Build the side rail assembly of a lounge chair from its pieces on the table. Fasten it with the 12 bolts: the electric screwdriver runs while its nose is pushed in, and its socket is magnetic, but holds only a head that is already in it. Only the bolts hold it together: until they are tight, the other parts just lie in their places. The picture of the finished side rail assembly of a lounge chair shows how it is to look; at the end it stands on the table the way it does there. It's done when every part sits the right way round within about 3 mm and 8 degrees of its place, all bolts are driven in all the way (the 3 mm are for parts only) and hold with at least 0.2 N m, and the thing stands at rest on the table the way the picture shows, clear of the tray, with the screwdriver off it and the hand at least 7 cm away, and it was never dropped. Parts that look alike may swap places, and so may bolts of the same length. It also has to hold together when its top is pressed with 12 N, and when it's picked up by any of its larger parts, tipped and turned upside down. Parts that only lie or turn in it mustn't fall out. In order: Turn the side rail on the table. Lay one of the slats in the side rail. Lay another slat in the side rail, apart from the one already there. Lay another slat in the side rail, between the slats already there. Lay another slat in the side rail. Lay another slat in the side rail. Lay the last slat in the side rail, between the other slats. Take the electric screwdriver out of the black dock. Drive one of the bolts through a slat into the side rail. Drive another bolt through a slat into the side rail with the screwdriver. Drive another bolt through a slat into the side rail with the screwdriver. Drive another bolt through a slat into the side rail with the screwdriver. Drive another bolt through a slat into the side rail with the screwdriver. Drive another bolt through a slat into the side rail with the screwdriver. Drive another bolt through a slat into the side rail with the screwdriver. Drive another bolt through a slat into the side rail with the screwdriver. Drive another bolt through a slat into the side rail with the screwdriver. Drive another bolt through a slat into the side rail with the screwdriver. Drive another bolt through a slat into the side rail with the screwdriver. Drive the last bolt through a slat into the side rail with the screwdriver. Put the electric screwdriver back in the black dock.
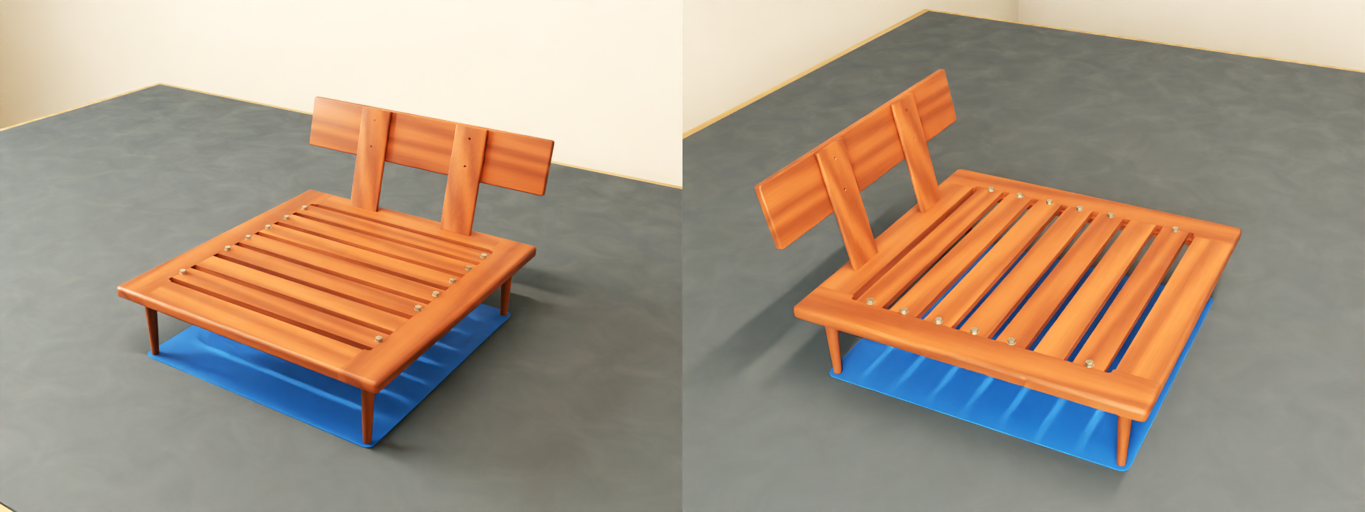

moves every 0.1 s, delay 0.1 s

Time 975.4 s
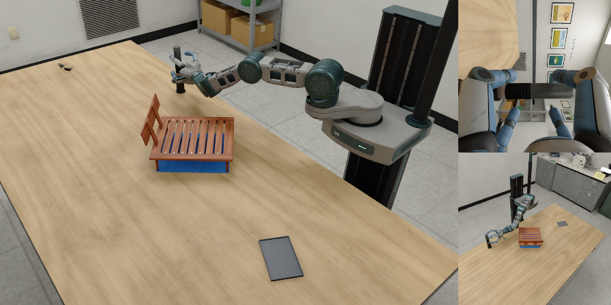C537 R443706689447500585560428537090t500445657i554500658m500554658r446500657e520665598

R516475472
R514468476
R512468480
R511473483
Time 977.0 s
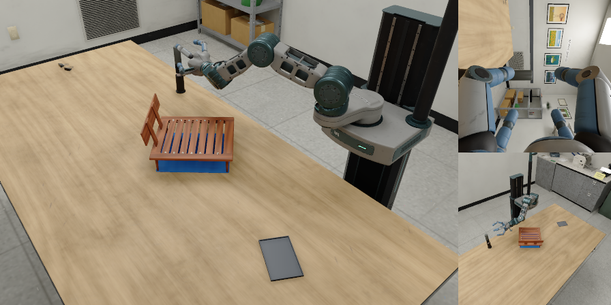C537 R453687673448500585560429536099t500440657i559500658m500559658r441500658e527643584

hold
hold
hold
hold
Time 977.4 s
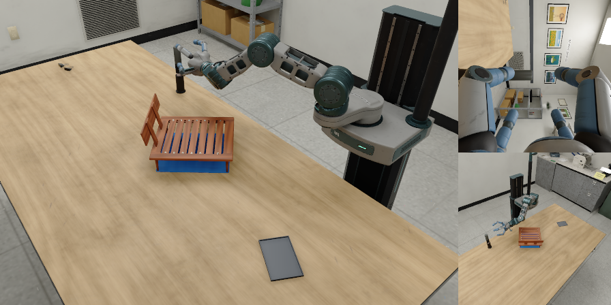C537 R453687673448500585560429536099t500440657i559500658m500559658r441500658e527643584

done
